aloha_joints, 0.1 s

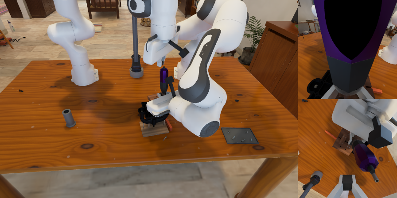R joints 26 14 24 100 -6 67 -1, 482 101 340, 0 0 -100, 79 -61 0, 0. L joints -10 49 29 86 28 112 46, 521 111 208, -90 -39 -19, -41 91 8, 11. Camera 1118 3 669, -78 6 -63, 7 100 1
[-0.169, 0.850, 0.502, 1.501, 0.495, 1.958, 0.801, 0.14, 0.449, 0.244, 0.418, 1.753, -0.102, 1.165, -0.011, 0.00]

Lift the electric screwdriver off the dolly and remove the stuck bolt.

[-0.167, 0.851, 0.500, 1.498, 0.491, 1.963, 0.808, 0.10, 0.449, 0.244, 0.418, 1.753, -0.102, 1.165, -0.011, 0.00]
